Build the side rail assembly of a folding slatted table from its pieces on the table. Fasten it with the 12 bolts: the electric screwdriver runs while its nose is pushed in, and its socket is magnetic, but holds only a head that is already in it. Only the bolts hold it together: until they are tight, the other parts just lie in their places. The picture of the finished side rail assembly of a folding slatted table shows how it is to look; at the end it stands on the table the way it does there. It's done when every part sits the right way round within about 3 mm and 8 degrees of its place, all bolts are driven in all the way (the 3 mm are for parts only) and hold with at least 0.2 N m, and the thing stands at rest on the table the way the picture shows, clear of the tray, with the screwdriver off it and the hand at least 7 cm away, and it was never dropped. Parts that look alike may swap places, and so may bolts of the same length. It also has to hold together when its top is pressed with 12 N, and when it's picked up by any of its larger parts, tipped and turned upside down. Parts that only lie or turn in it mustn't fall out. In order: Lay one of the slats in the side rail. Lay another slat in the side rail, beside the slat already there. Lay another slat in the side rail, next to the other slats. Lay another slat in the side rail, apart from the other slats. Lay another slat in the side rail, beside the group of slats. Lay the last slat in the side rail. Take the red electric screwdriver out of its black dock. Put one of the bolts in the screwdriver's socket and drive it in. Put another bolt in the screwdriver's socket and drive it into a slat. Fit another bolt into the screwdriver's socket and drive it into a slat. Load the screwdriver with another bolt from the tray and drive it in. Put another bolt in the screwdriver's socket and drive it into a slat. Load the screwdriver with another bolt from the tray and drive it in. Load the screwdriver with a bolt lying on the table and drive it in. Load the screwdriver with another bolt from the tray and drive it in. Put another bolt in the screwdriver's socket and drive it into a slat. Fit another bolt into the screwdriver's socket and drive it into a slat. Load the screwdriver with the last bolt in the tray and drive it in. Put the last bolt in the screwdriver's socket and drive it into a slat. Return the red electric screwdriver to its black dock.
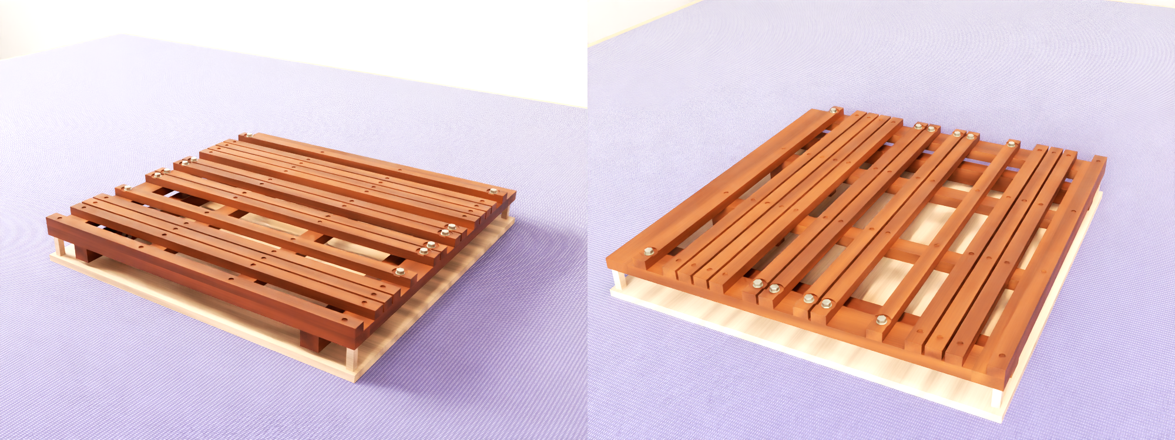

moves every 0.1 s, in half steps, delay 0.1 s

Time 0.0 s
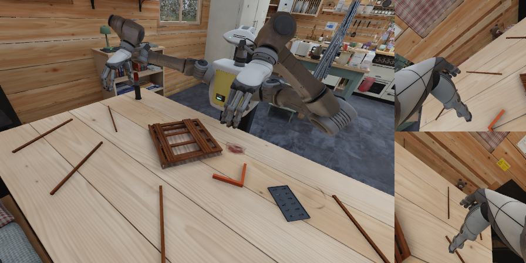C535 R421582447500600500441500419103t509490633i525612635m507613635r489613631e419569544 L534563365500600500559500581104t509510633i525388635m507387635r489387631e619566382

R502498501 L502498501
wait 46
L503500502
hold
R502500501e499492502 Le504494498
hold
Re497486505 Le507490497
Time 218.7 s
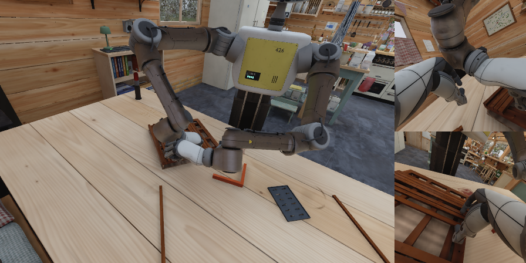C535 R505640411503596527592487537020t516526622i518576624m507547580r489544571e455530434 L484620377438572532575566498000t518461622i519437624m506453580r489456571e616594389

hold
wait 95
L506498501
L517506499498500503500
L529514494497500510500
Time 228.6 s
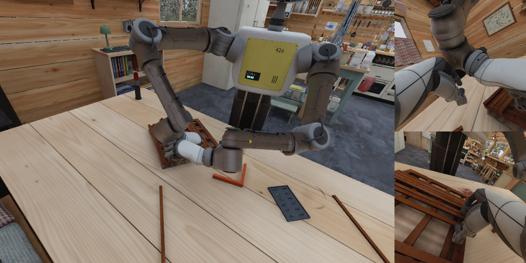C535 R505640412503596527592487537020t516526622i518576624m507547580r489544571e455530434 L484620377438572532575566498000t518461622i519437624m506453580r489456571e617594389

L543524491494500518500
L555530491490500524500
L560534489490500529500
L558534488489500531500
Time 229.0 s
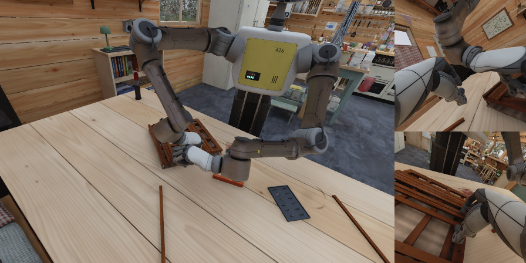C535 R505640412503596527592487537020t516526622i518576624m507547580r489544571e455530434 L494625375429564528565575494000t518461622i519437624m506453580r489456571e625606397

L553532490490500529500
L547528491492500525500
L539522493494500518500
L529516494497502510500
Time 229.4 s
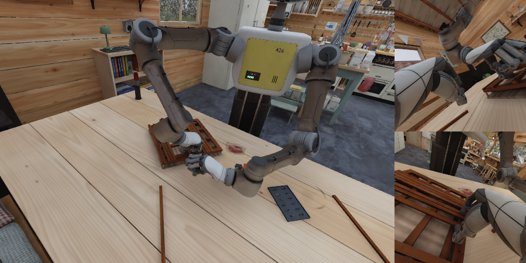C535 R505640412503596527592487537020t516526622i518576624m507547580r489544571e455530434 L503631372418552523551585489000t518461622i519437624m506453580r489456571e627613405

L516508496e498494496
hold
L503498502500500500500
hold
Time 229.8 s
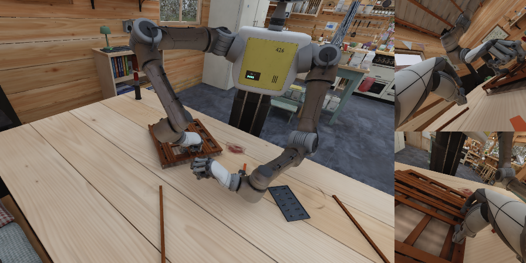C535 R505640412503596527592487537020t516526622i518576624m507547580r489544571e455530434 L506633371416549523547587487000t518461622i519437624m506453580r489456571e628614406

hold
L502496501
hold
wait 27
R502494501
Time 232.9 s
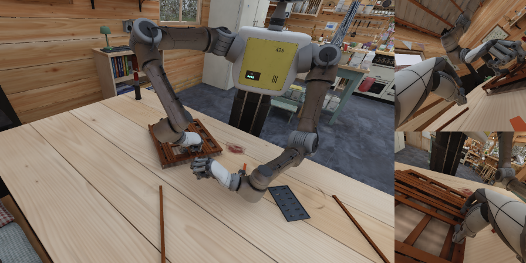C535 R505640412503596527592487537020t516526622i518576624m507547580r489544571e455530434 L506633371416549523547587487000t518461622i519437624m506453580r489456571e628614406

R502492501e494508506
R502492501498498499500 Le495494497
hold
R503504502
